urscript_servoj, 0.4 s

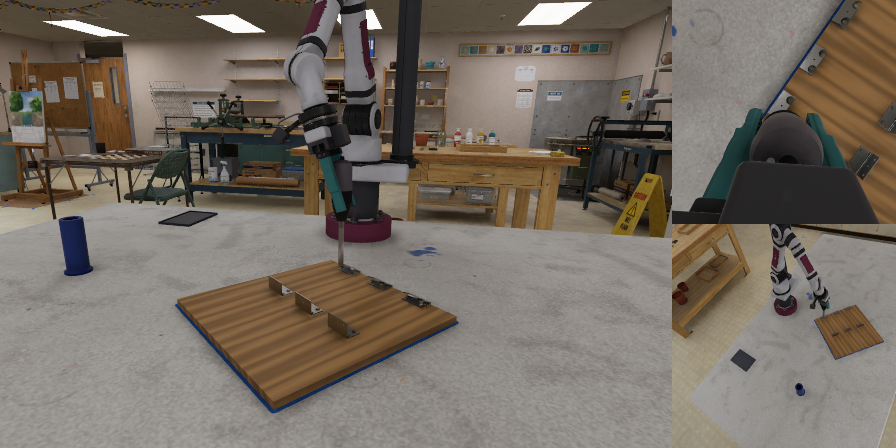R joints 12 13 130 16 49 -128, 297 17 143, 5 33 -94, 99 -17 0, 38. Camera 1015 151 295, -95 -20 -26, -21 98 2
servoj([0.2144, 0.2231, 2.2636, 0.2846, 0.8607, -2.2400])
rq_move(134)

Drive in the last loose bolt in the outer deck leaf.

servoj([0.2099, 0.2197, 2.2733, 0.2915, 0.8530, -2.2390])
rq_move(166)
